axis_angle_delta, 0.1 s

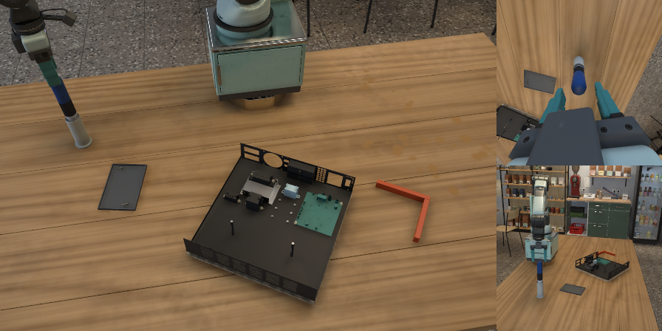R 139 -522 248, 0 1 -100, -96 -27 0, 58. Camera 1050 -164 892, -64 8 -76, 15 99 -2

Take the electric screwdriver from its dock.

position: 0.0 0.1 -3.9; rotation: 0.28 0.96 0.00 0.3
